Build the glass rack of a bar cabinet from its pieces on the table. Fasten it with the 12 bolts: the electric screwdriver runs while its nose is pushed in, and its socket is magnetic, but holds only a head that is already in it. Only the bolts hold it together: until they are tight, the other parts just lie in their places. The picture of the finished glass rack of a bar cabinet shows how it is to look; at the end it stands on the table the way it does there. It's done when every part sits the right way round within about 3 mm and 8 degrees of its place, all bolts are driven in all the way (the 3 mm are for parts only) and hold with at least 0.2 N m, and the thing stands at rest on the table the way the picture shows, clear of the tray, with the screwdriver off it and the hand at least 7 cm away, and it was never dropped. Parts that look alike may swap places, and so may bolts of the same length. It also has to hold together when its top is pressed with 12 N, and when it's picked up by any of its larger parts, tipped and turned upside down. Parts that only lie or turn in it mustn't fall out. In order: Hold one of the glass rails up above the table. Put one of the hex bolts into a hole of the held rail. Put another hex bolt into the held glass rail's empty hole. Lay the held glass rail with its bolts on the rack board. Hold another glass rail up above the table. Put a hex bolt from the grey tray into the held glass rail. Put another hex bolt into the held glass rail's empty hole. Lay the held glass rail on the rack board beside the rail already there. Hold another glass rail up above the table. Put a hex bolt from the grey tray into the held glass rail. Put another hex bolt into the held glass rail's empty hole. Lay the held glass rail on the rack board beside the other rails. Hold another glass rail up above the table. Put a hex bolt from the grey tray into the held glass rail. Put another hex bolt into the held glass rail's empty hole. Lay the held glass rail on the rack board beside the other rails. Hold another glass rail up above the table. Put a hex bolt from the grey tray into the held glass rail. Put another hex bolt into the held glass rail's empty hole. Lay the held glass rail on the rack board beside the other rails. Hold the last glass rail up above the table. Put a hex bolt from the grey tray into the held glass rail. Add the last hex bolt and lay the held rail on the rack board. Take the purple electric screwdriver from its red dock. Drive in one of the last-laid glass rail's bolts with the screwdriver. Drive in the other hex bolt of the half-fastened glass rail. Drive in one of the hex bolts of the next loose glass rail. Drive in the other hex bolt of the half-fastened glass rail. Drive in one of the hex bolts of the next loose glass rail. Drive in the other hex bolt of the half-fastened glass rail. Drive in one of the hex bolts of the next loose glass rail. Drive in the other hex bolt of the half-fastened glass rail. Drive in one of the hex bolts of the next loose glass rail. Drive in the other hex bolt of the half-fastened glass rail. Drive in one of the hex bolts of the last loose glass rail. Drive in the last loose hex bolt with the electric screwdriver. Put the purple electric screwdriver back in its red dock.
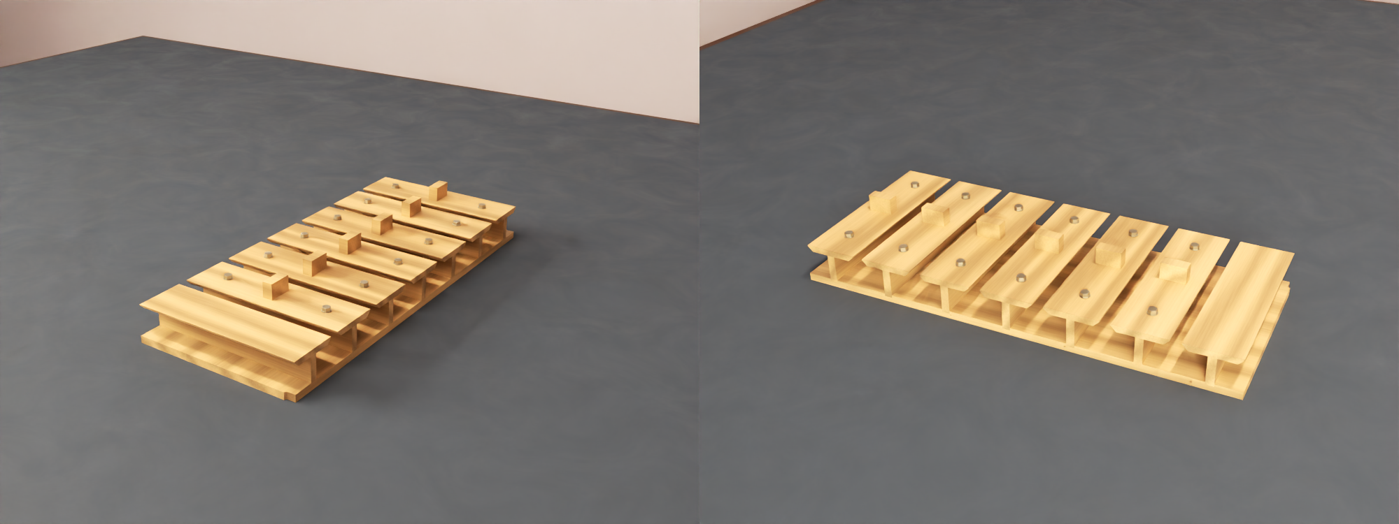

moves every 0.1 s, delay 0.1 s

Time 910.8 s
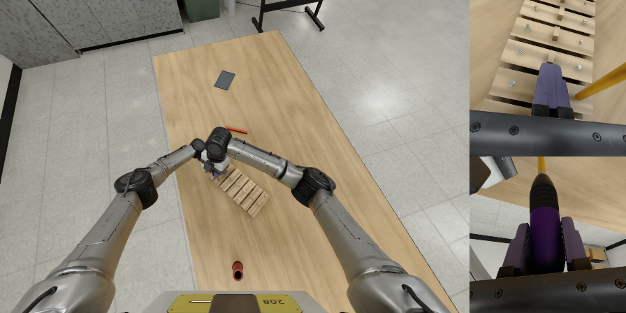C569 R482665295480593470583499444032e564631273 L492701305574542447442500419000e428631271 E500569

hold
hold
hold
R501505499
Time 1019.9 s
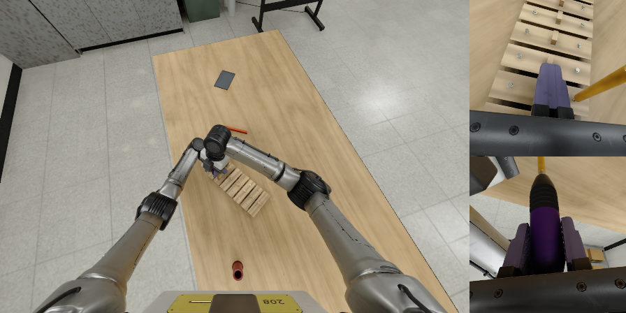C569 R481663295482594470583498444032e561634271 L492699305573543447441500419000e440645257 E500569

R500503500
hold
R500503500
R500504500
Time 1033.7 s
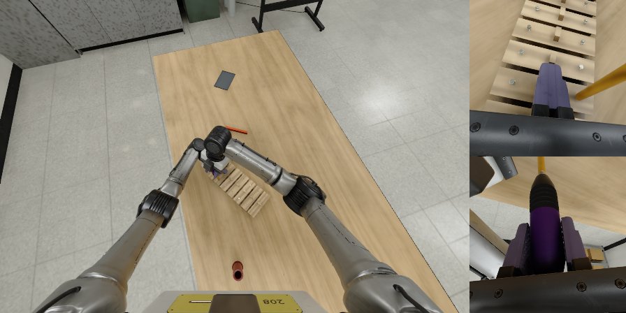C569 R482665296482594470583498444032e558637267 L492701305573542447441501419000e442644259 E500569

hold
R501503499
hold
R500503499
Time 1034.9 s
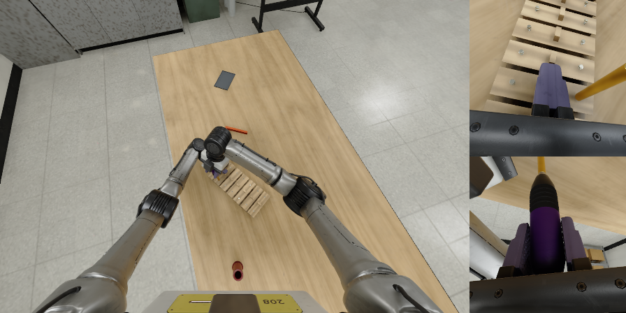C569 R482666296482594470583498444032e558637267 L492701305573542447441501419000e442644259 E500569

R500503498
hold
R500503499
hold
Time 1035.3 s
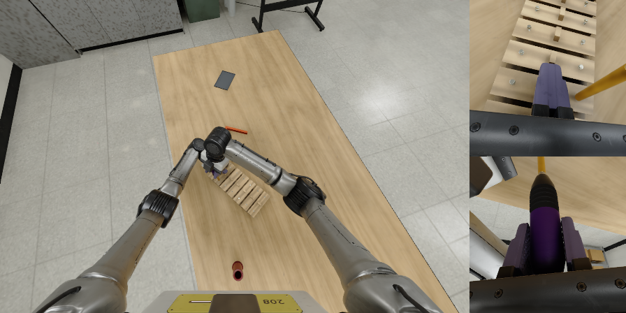C569 R481666296482594470583498444032e558638267 L492701305573542447441501419000e442644259 E500569

R500503499
hold
R501503499
hold
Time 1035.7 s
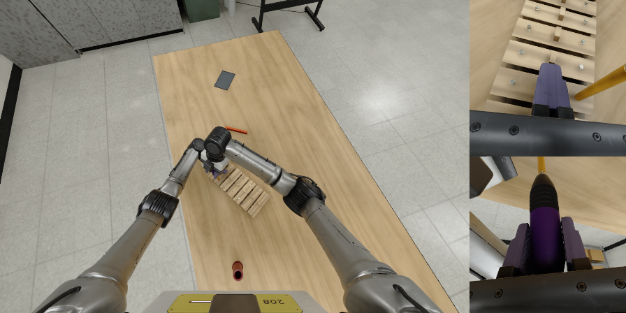C569 R482666296482594470583498444032e558638267 L492701306573542447441501419000e442644259 E500569

R500504499
R500504499
hold
hold
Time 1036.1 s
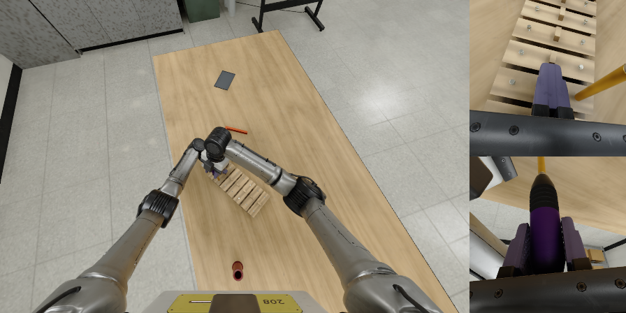C569 R482666296482594470583498444032e558638267 L492701305573542447441501419000e442644259 E500569

hold
hold
hold
R500504498
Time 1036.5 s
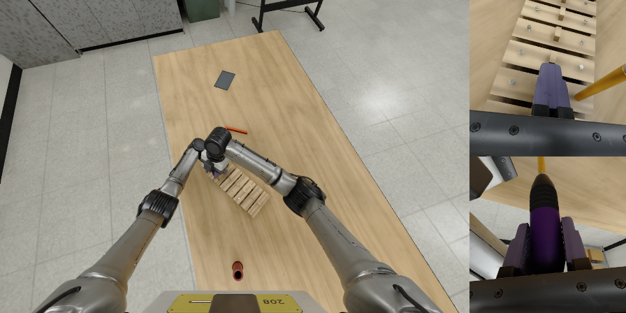C569 R482666296482594470583498444032e558638267 L492701305573542447441501419000e442644259 E500569

hold
hold
hold
hold
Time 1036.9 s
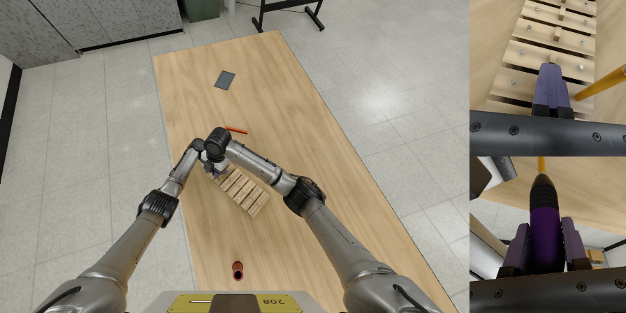C569 R482666295482594470583498445032e558638267 L492701305573542447441501419000e442644259 E500569

R500503499
hold
hold
hold
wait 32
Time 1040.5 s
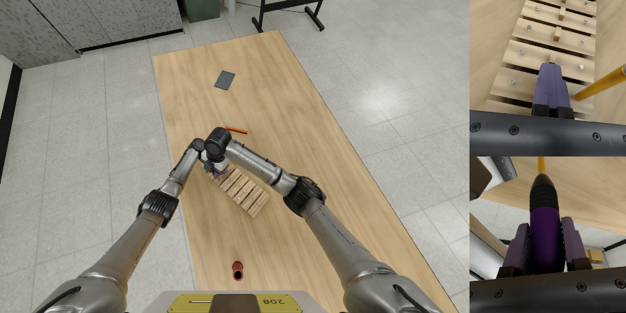C569 R482666296482594470583498444032e558638267 L492701306573542447441501419000e442644259 E500569

hold
hold
hold
hold
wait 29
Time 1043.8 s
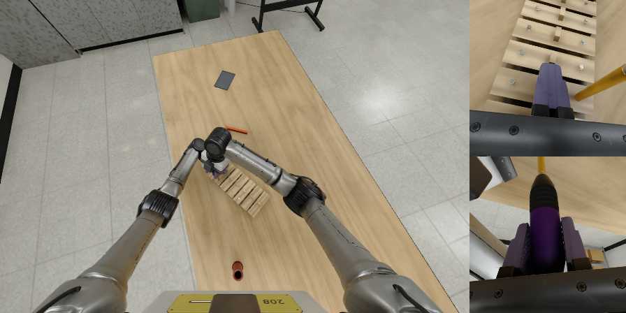C569 R482666296482594470583498444032e558638267 L492701306573542447441501419000e442644259 E500569

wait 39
R500502499
R500501499
R501498498
R502494498e505497504
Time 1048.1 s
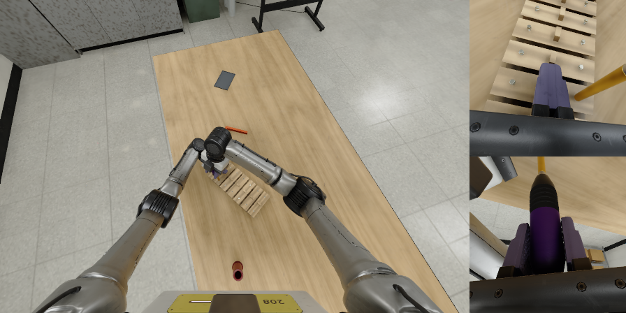C569 R482666295482594470583498444032e559638267 L492701306573542447441501419000e442644259 E500569

R506492497e511494507
R512488497e518490510
R519489499e525487511 L500504497
R525491503499500501500e529489508
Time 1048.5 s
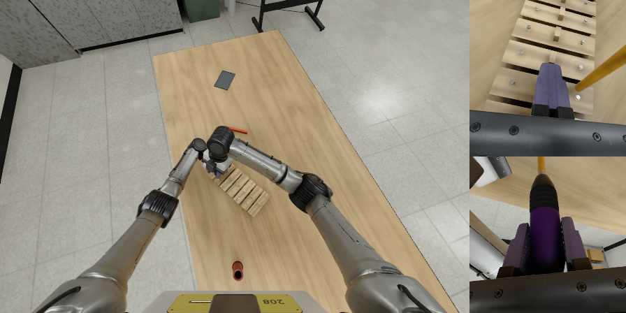C569 R486662295482594471583498444032e566634271 L492701305573542447441501419000e442644259 E500569

R528494508
R528496514500500501500
R523497521500500501500
R516499527500500501500
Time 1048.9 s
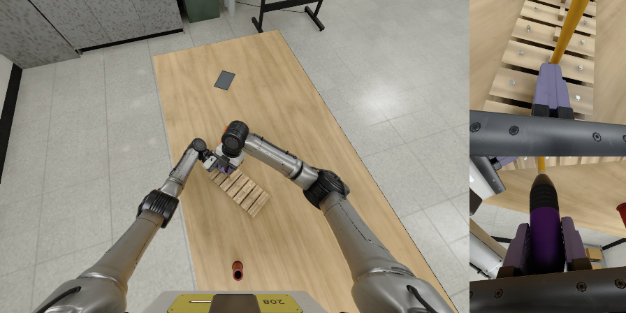C569 R497660300480593470583500444032e575632272 L492701305573542447441501419000e442644259 E500569

R509500529500500501500
R503500526500500501500
R499500521
R497501515
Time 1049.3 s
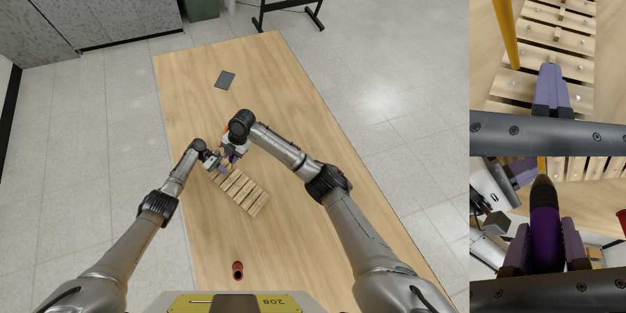C569 R499661311479593469583500444032e573628275 L492701305573542447441501419000e442644259 E500569

R497501509
hold
hold
hold
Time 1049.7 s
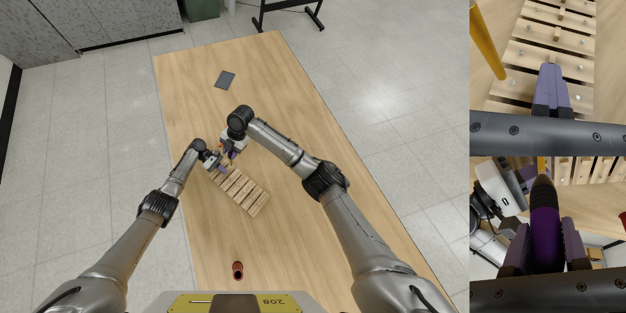C569 R499661314479593470583501444032e572627276 L492701305573542447441501419000e442644259 E500569

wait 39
R499500498
R498502497
R497503496
R497504496
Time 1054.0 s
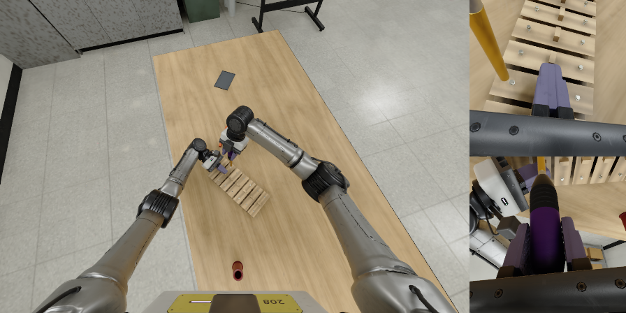C569 R498662313479593470583501444032e571628276 L492701305573542447441501419000e442644259 E500569

R498504497
R499504498
hold
hold
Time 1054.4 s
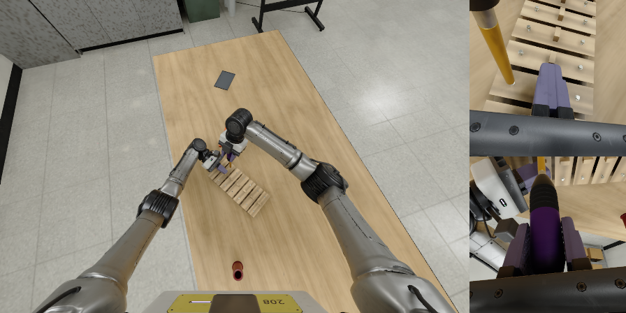C569 R497663312479593470583501444032e571628275 L492701305573542447441501419000e442644259 E500569

R500500499
hold
hold
Re497504497
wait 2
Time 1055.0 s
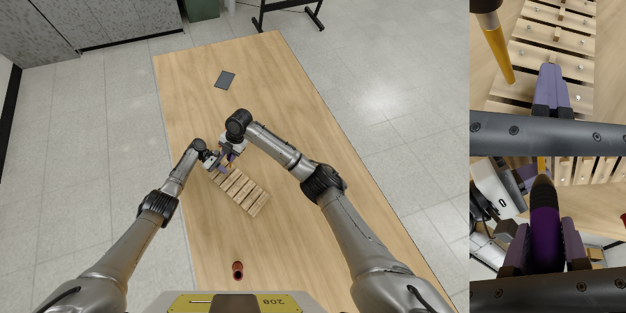C569 R497664312479593470583500444032e570630274 L492701305573542447441501419000e442644259 E500569

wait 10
R500500500
R500501500
R500503500
R500504499
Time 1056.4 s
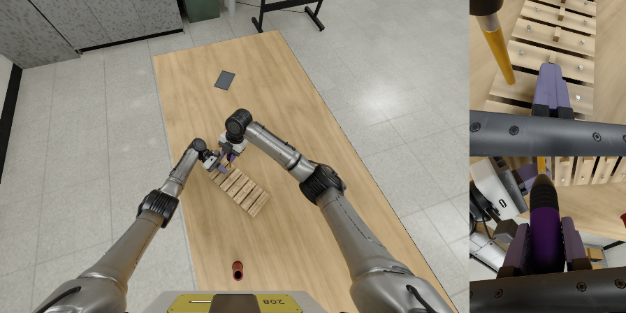C569 R497664312479593470583501444032e570630274 L492701305573542447441501419000e442644259 E500569

R500504500
R501505500
hold
hold
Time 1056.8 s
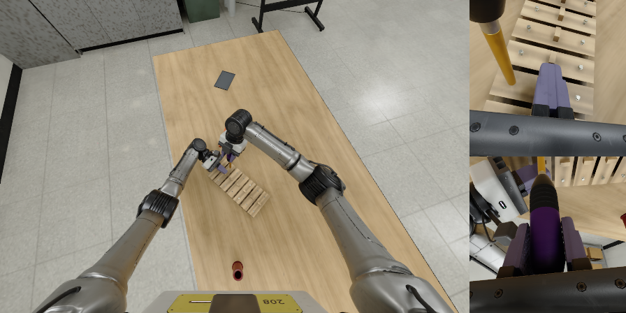C568 R493663318479593469583500444032e566628280 L488699311573542447441501419000e438642264 E500569

hold
hold
R500503499
hold
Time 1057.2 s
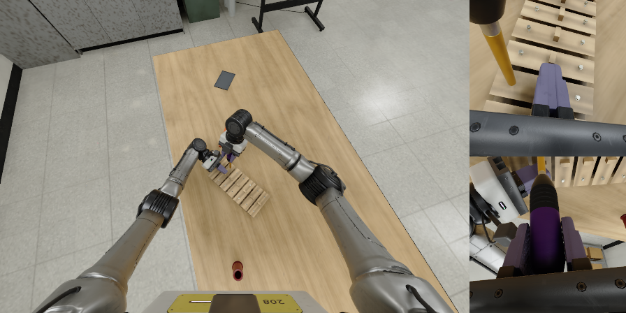C569 R497665312479593469583500444032e570630274 L492701305573542447441501419000e442644259 E500569

hold
hold
R500504499
hold
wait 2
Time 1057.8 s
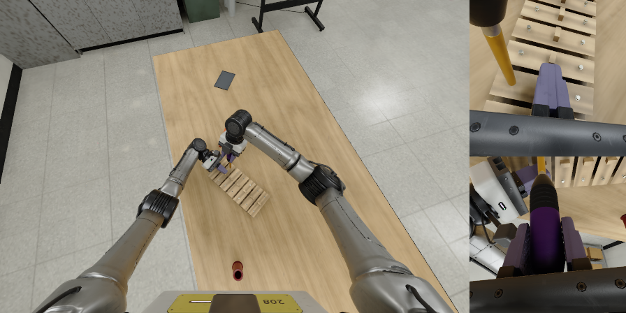C569 R497665312479593469583500444032e570630274 L492701305573542447441501419000e442644259 E500569

hold
R501504499
hold
hold
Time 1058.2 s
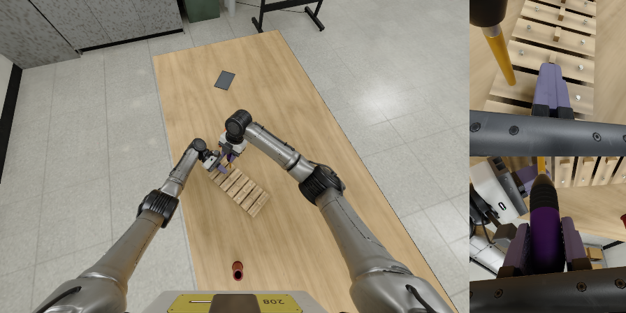C569 R497665312479593469583500444032e570630274 L492701305573542447441501419000e442644259 E500569

R500504499
hold
R500504499
hold
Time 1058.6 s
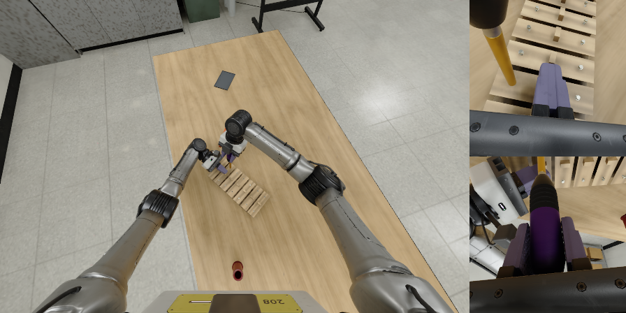C569 R497665312479593469583500444032e570630274 L492701305573542447441501419000e442644259 E500569

hold
R500504499
hold
hold
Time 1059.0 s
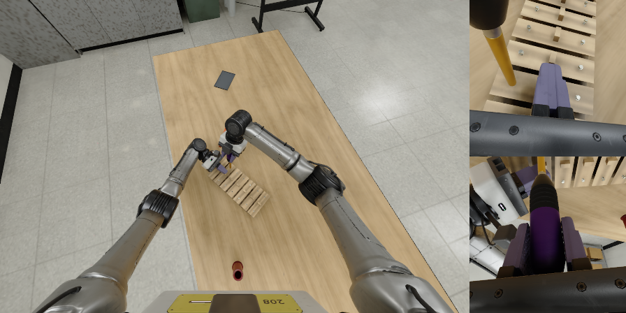C569 R497666312479593469583500444032e570630274 L492701305573542447441501419000e442644259 E500569

R500504499
R500505499
hold
hold
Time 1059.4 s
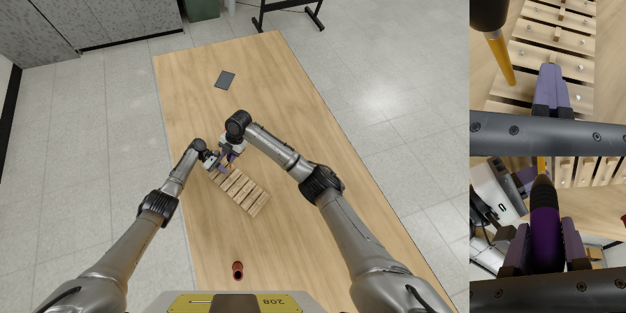C569 R497666312479593469583500444032e569630274 L492701305573542447441501419000e442644259 E500569

hold
hold
hold
R500504498
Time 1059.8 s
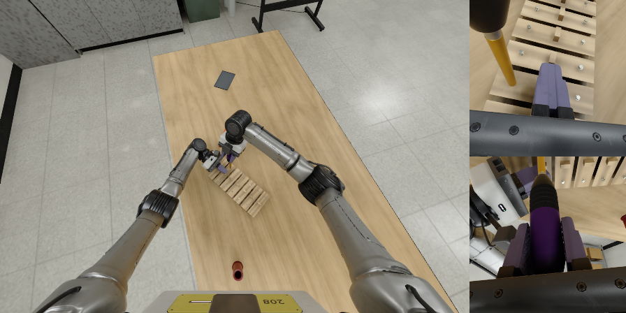C569 R497666312479593469583500444032e569630274 L492701305573542447441501419000e442644259 E500569

hold
hold
hold
hold
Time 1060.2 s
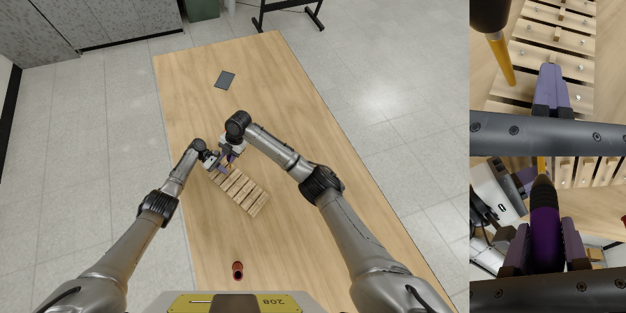C569 R497666312479593469583500444032e569630274 L492701305573542447441501419000e442644259 E500569

hold
hold
hold
hold
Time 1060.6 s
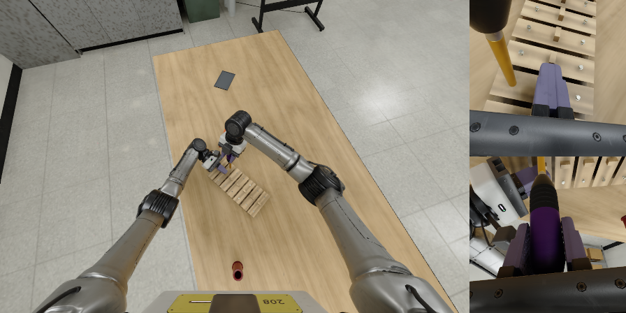C569 R497666312479593469583500444032e569630274 L492701305573542447441501419000e442644259 E500569

hold
hold
hold
hold
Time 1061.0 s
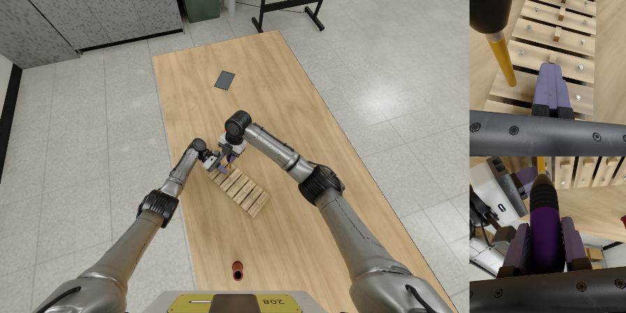C569 R497666312480593469583500445032e569630274 L492701305573542447441501419000e442644259 E500569

hold
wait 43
R500504499
hold
hold
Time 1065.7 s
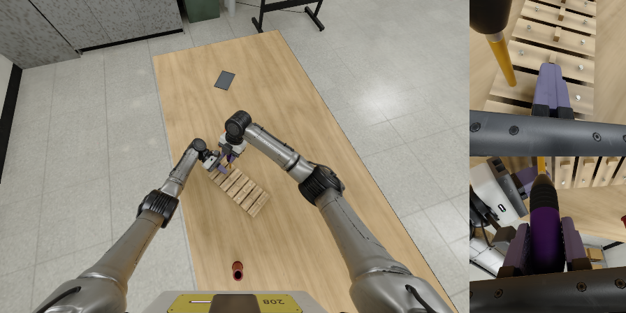C569 R497666312479593469583500444032e569630274 L492701305573542447441501419000e442644259 E500569

R500502499
R500501499
R500498498
R501495498
R504491497
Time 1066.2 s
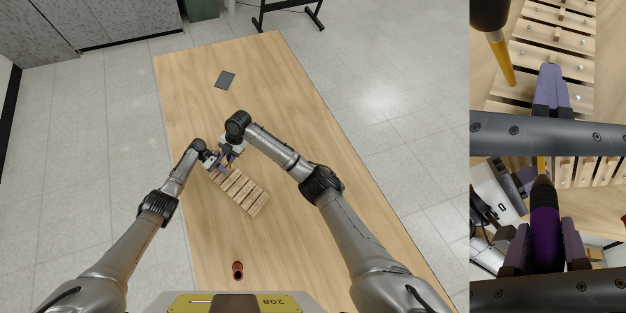C569 R497666312479593470583500444032e570630274 L492701305573542447441501419000e442644259 E500569

R508487495499500501500 L500502497
R512489492498500501500 L501500497
R516493487 L503498496
R518496486498500501500 L505496495
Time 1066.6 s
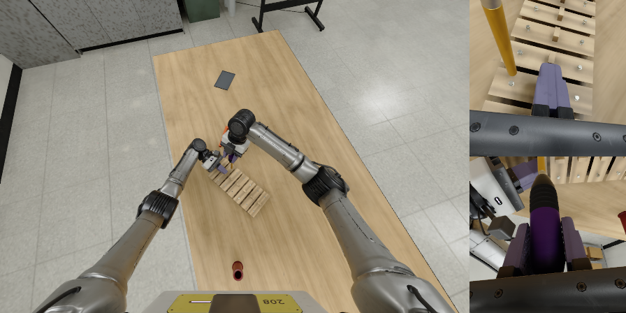C569 R501661309478592469583501444032e575631273 L492701305573543447441500419000e441645257 E500569

R517498487e521502493 L509496493
R514499490e519497498 L512497490
R510500493499499500500e516495501 L514500488
R506500497 L513501489
